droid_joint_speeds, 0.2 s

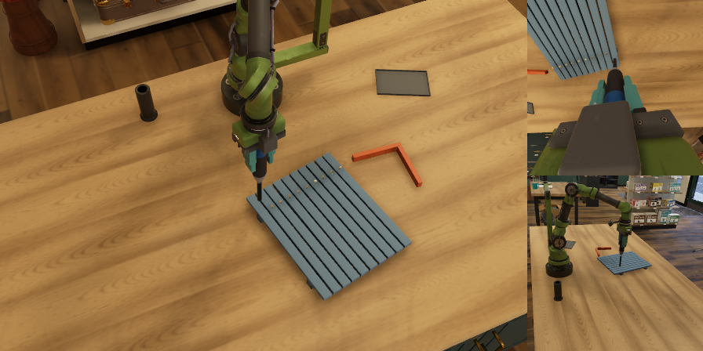R joints -1 12 -23 98 -20 84 -55, 367 -127 220, 0 0 -100, 14 -99 0, 32. Camera 1026 -385 1171, -53 22 -82, 38 92 -1

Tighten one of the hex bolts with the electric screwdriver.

[0.00, 0.20, 0.07, -0.03, 0.13, -0.19, -0.08, 1.00]
